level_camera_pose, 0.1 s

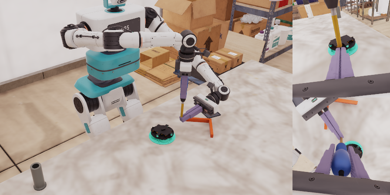R 175 709 1228, 0 100 0, -13 0 -99, 35. L 183 852 1235, -82 25 -52, -54 0 84, 2. Base. Camera 911, 1 51 86, 100 -1 0
R544677557500600500487500401035 L546713559418525448446500584002 B500500500

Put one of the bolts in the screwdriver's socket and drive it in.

R544677557500600500513500401025 L546713559418524448446500584000
